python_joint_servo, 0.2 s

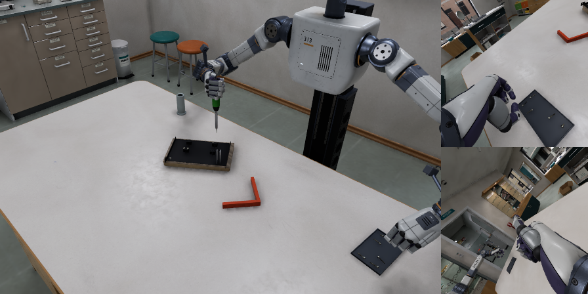R joints 5 50 -5 119 124 -40 27, 457 -155 321, -18 98 4, 98 18 2, 0, tips 54 100 78, 23 34 62, 5 30 65, -11 33 71, -28 43 75. L joints 31 65 -23 65 101 -70 -40, 539 522 113, -10 -22 -97, -91 42 0, 1, tips 17 -35 106, 19 -59 108, 7 -43 74, -10 -40 66, -21 -39 60. Torso joints 681. Base. Camera 1298 573 856, -59 -55 -59, -68 74 0
right.servo_j([0.079, 0.878, -0.085, 2.080, 2.172, -0.690, 0.477])
right.gripper.move(0.000)
right.move_thumb(0.054, 0.100, 0.078)
right.move_index(0.023, 0.034, 0.062)
right.move_middle(0.005, 0.030, 0.065)
right.move_ring(-0.011, 0.033, 0.071)
right.move_little(-0.028, 0.043, 0.075)
left.servo_j([0.543, 1.140, -0.400, 1.142, 1.758, -1.214, -0.692])
left.gripper.move(0.001)
left.move_thumb(0.017, -0.035, 0.106)
left.move_index(0.019, -0.059, 0.108)
left.move_middle(0.007, -0.043, 0.074)
left.move_ring(-0.010, -0.040, 0.066)
left.move_little(-0.021, -0.039, 0.060)
torso.move(0.681)
base.move(0.000, 0.000, 0.000)

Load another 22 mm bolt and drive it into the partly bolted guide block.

right.servo_j([0.037, 0.835, -0.086, 2.055, 2.160, -0.705, 0.408])
right.move_index(0.022, 0.035, 0.061)
right.move_middle(0.005, 0.032, 0.061)
right.move_ring(-0.011, 0.034, 0.068)
right.move_little(-0.028, 0.042, 0.074)
left.servo_j([0.519, 1.096, -0.403, 1.088, 1.750, -1.182, -0.750])
left.move_thumb(0.017, -0.036, 0.106)
left.move_little(-0.021, -0.039, 0.059)
